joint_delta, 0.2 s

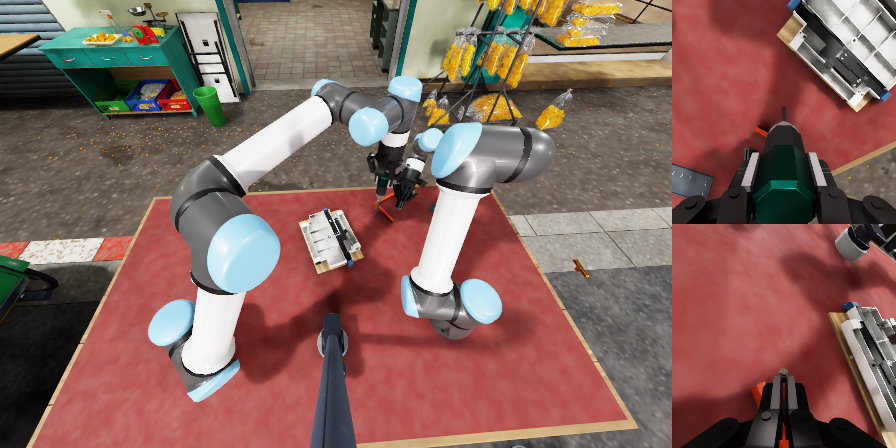R joints -12 29 93 71 77 -30, 505 -319 100, -71 38 -60, 2 86 51, 2. L joints 48 33 51 82 90 18, 441 -199 317, -3 1 -100, 50 87 -1, 33. Camera -89 -5 852, 56 -4 -83, -6 -100 0

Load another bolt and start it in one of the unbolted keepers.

R514517483468484579498 L500499500501501500467
